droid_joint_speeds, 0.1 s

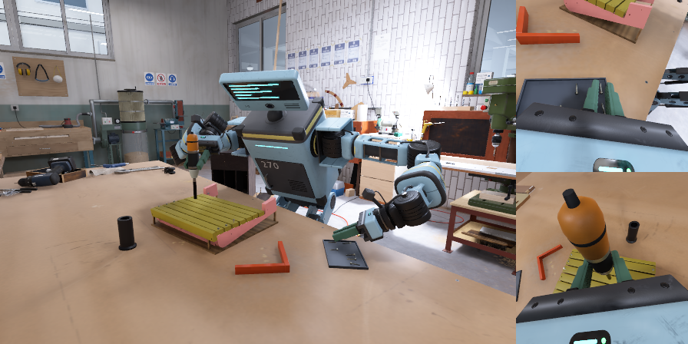R joints 114 16 -61 104 -143 86 52, 632 6 973, 77 28 -57, 35 -94 1, 35. L joints 108 86 -90 87 -27 68 -98, 476 432 791, 22 -83 -51, -97 -25 0, 13. Torso joints 267. Base. Camera 1240 719 1153, -78 -59 -22, -60 80 0

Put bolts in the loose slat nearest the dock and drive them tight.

[0.05, -0.43, 0.00, -0.57, 0.31, -0.54, -0.57, 1.00, 0.00, 0.00, 0.00, 0.00, 0.00, 0.00, -0.01, 0.88, 0.000, 0.000, 0.000, 0.00]
